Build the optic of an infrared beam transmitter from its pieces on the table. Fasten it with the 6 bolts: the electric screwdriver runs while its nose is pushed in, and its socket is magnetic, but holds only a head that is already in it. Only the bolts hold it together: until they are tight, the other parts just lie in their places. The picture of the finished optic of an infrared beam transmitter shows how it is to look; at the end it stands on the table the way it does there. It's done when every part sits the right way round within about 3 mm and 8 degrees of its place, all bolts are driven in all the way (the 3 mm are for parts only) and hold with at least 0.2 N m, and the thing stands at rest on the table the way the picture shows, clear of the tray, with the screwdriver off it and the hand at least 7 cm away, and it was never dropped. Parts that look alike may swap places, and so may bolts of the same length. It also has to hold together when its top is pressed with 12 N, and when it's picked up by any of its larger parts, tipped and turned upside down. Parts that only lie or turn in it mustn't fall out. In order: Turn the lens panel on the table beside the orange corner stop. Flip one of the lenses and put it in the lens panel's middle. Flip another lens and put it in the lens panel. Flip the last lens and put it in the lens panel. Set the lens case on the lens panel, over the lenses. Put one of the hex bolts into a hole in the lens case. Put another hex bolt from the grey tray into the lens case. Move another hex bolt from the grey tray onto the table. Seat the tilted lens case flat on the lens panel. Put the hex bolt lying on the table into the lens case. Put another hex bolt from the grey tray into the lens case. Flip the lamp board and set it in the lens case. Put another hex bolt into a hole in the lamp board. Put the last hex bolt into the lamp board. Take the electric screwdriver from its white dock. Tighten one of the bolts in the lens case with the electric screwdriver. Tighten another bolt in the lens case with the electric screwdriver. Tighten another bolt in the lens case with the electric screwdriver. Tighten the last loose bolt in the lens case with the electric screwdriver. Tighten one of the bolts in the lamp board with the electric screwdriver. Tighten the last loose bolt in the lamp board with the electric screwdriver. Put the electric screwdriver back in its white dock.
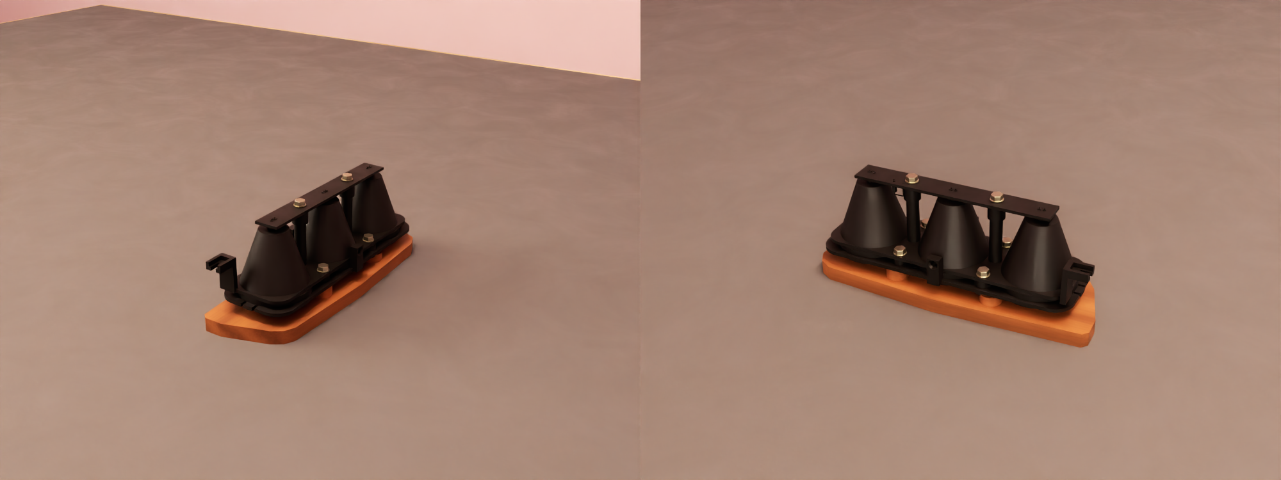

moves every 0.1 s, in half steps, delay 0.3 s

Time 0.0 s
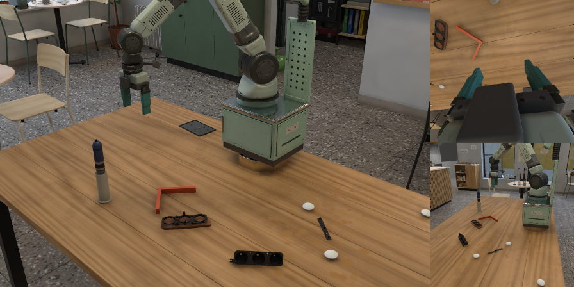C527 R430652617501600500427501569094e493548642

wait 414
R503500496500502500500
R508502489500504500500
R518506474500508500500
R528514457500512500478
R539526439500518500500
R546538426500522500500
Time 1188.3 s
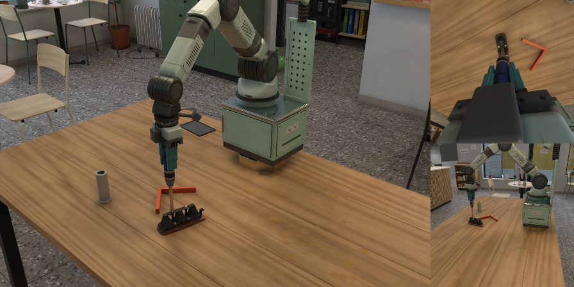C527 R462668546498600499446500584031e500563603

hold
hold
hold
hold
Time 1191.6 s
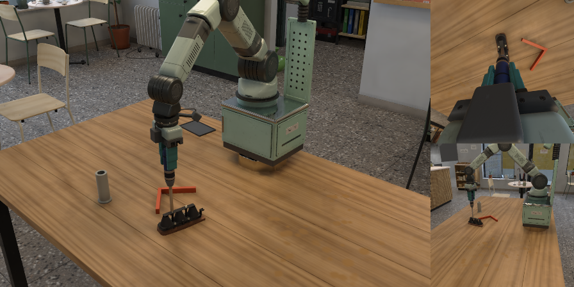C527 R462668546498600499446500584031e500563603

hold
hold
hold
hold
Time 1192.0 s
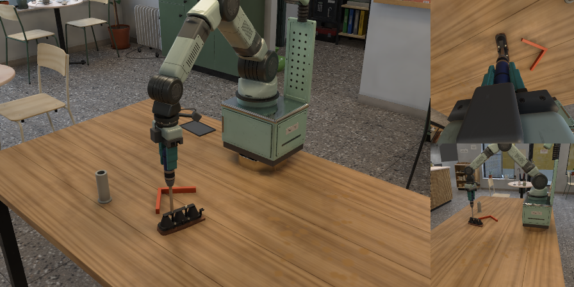C527 R462668546498600499446500584031e500563603

hold
hold
hold
hold
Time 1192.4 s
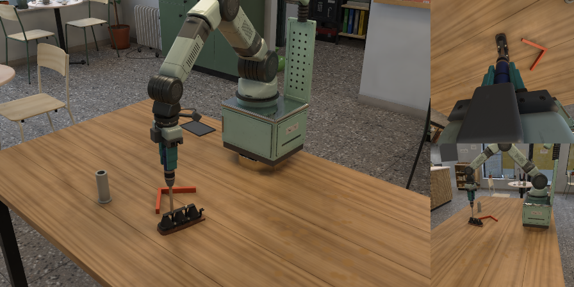C527 R462668546498600499446500584031e500563603

hold
hold
hold
hold
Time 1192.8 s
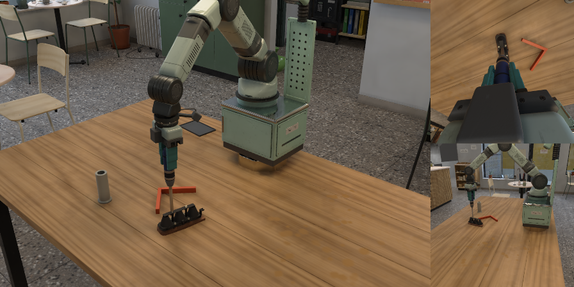C527 R462668546498600499446500584031e500563603

hold
hold
hold
hold
hold
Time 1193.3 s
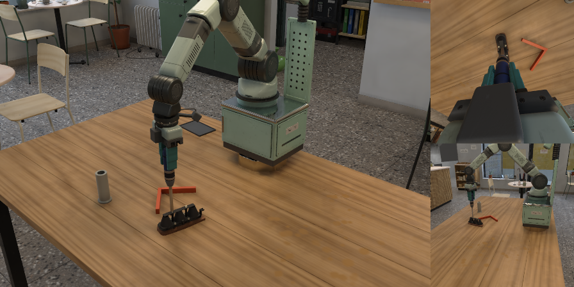C527 R462668546498600499446500584031e500563603

hold
hold
hold
hold
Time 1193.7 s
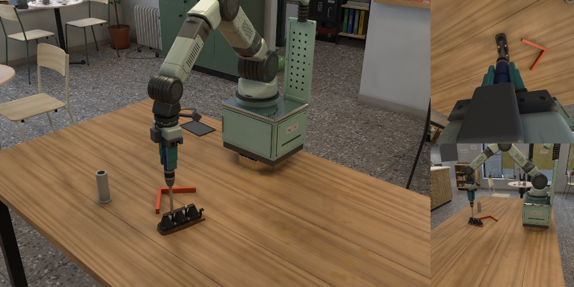C527 R462668546498600499446500584031e500563603

hold
hold
hold
hold
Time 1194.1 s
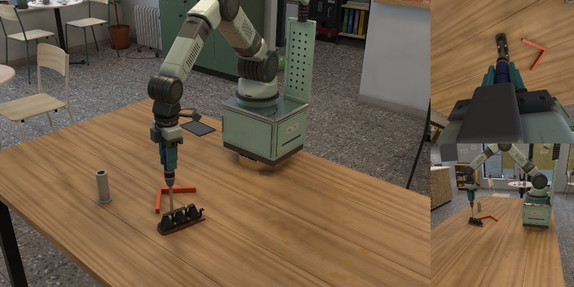C527 R462668546498600499446500584031e500563603

hold
hold
hold
hold
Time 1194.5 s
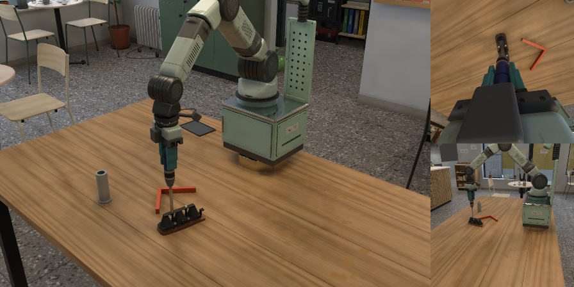C527 R462668546498600499446500584031e500563603

hold
R500506500
R500508500
hold
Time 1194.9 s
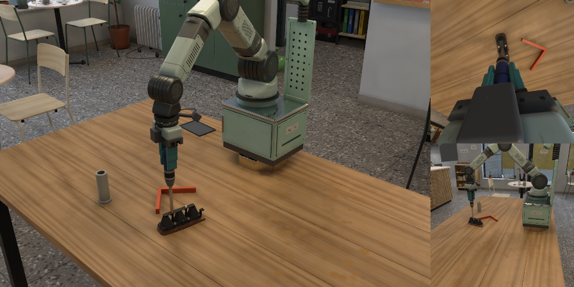C527 R462668546498600499446500584031e500563603

R500508500
R500510500
hold
hold
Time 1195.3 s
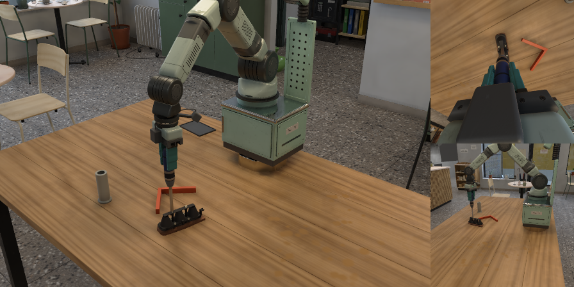C527 R462668546498600499446500584031e500563603

hold
hold
hold
hold
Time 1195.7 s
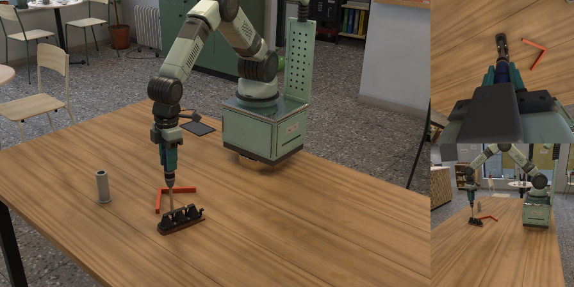C527 R462668546498600499446500584031e500564603

hold
hold
hold
hold
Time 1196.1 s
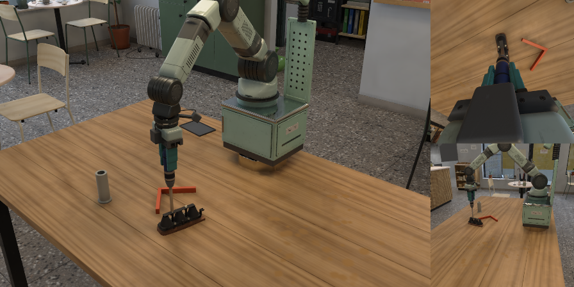C527 R462668546498600499446500584031e500564603

hold
hold
hold
hold
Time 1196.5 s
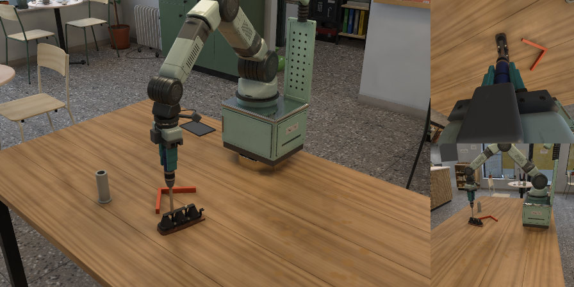C527 R462668546498600499446500584031e500564603

hold
hold
hold
hold
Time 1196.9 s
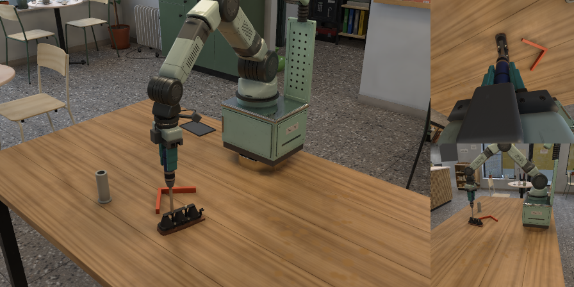C527 R462668546498600499446500584031e500564603

hold
hold
hold
hold
